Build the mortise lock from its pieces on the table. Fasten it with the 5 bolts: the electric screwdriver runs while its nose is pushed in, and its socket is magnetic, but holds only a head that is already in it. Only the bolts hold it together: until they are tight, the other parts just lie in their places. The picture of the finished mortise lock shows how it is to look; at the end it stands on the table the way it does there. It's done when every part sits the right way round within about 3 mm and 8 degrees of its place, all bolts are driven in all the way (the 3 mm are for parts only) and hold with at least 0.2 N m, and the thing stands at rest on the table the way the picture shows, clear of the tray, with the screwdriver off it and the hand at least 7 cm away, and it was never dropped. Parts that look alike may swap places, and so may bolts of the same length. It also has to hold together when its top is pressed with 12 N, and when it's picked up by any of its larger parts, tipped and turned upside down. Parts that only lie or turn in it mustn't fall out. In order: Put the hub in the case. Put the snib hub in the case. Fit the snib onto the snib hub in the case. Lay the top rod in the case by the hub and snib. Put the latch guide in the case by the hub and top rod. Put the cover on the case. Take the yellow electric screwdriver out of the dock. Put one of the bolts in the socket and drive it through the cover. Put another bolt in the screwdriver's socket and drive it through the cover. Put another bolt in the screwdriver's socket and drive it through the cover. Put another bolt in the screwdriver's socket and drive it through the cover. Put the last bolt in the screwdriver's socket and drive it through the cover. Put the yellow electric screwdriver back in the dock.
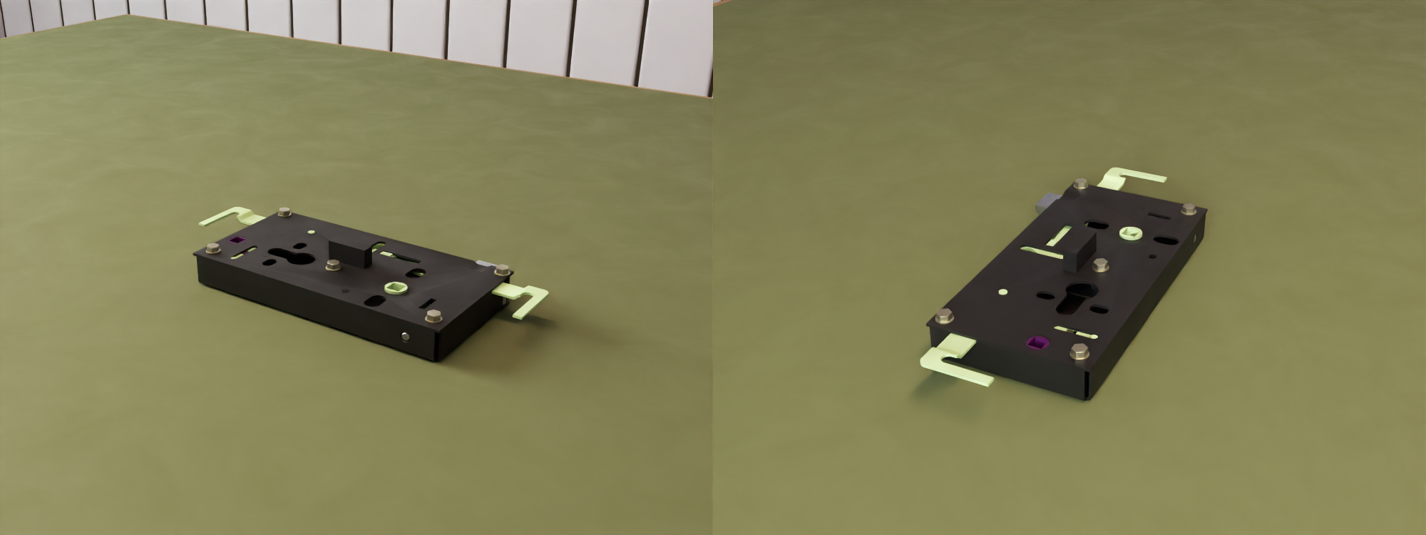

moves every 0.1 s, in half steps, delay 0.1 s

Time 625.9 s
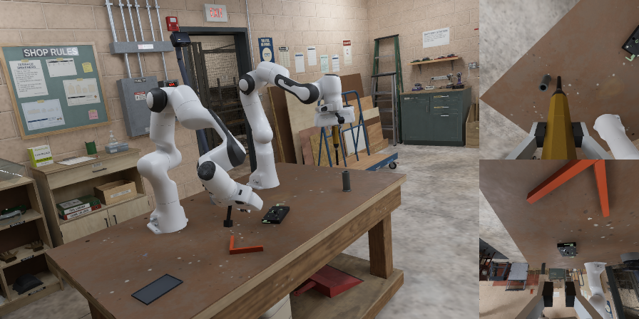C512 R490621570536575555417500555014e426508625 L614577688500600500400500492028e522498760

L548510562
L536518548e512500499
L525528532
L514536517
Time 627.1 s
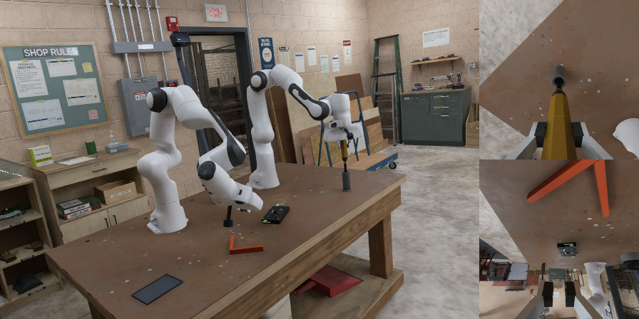C512 R490621570536575555417500555014e426508625 L627605704500600500400500491028e541499764

L500550500
L499538498
L497530500
L500520500
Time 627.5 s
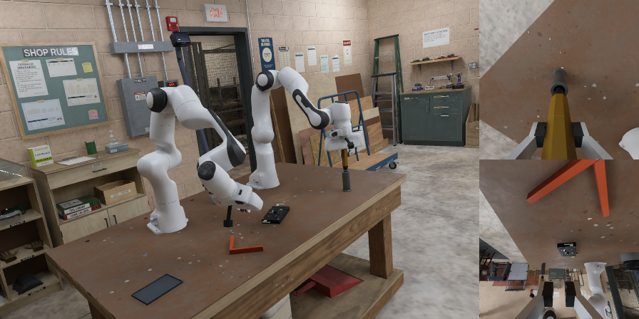C512 R490621570536575555417500555014e426508625 L627615704500600500400500491028e549501765

L500514500
L500510500
L500506500
L501502502
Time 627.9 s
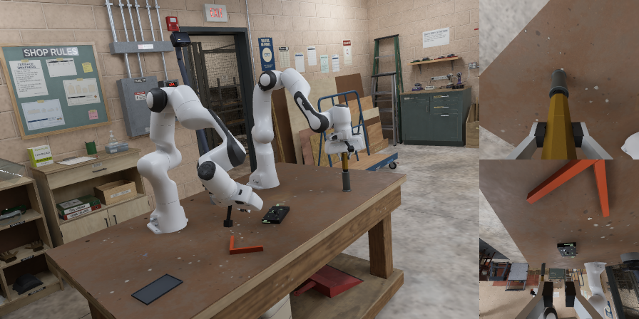C512 R490621570536575555417500555014e426508625 L627618704500600500400500491028e551501766

L500500500
L500500500
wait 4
L500502500500500500518
hold
hold
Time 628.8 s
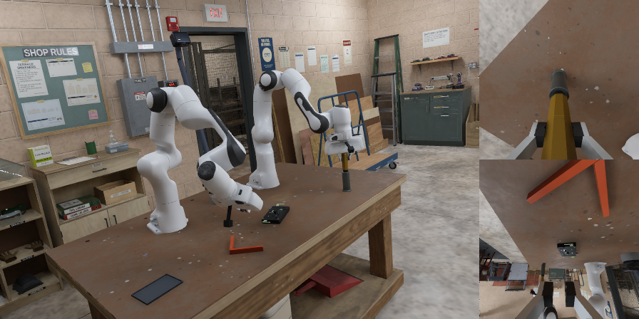C512 R490621570536575555417500555014e426508625 L627619704500600500400500491031e551501766

hold
L500500500
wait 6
L500498500
L500496500
L500484500
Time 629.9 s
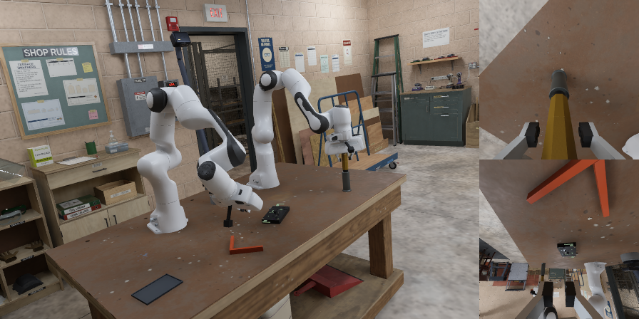C512 R490621570536575555417500555014e426508625 L627619704500600500400500491046e551501766

L500470500
L500452500
L500442500
L499438498
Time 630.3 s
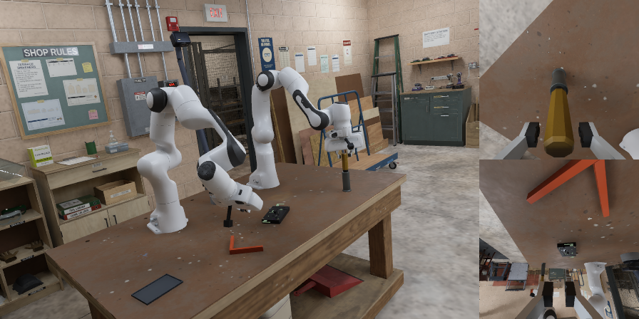C512 R490621570536575555417500555014e426508625 L627611704500600500400500491046e543499764

L499442498
L500454500
L501468502
L498486501
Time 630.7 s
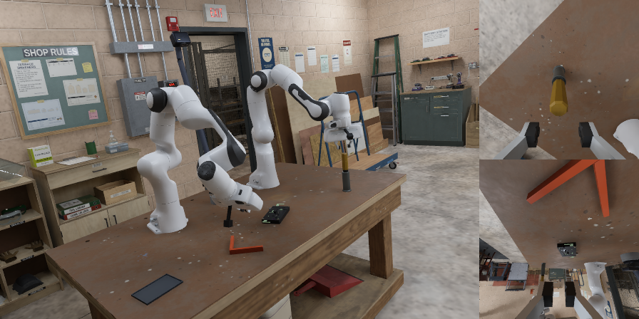C512 R490621570536575555417500555014e426508625 L627601704500600500400500491046e537498763

hold
hold
hold
hold
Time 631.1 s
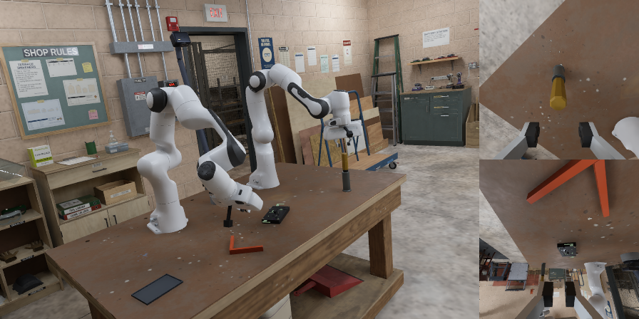C512 R490621570536575555417500555014e426508625 L626599704500600500400500491046e536498763

hold
hold
hold
hold
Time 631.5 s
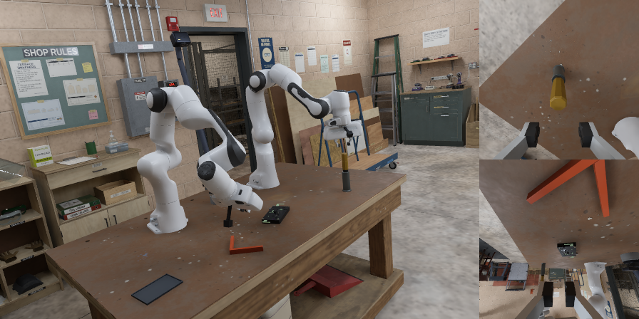C512 R490621570536575555417500555014e426508625 L626599704500600500400500491046e536498763

hold
hold
hold
hold
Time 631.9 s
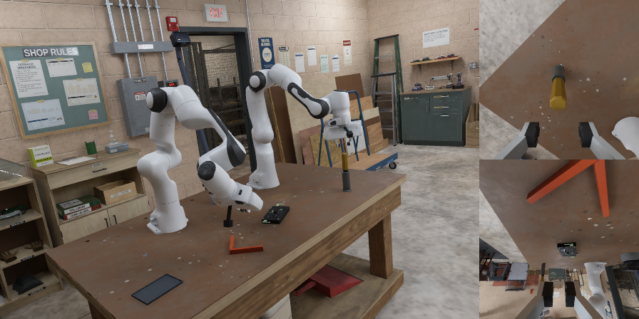C512 R490621570536575555417500555014e426508625 L626599704500600500400500491046e536498763

done
